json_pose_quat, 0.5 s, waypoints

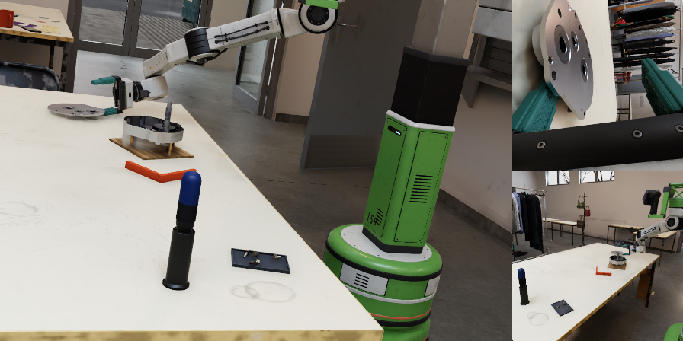R 903 -354 60, 92 34 -17, 16 6 98, 94. Base. Camera 1147 1996 553, -32 -91 -27, -94 29 17
{"arm": {"position": [0.903, -0.354, 0.060], "rotation": [0.368, 0.438, 0.628, 0.527], "gripper": 0.094}, "base": [0.000, 0.000, 0.000]}

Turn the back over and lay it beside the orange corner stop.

{"arm": {"position": [0.905, -0.353, 0.060], "rotation": [0.368, 0.438, 0.629, 0.527], "gripper": 0.054}}
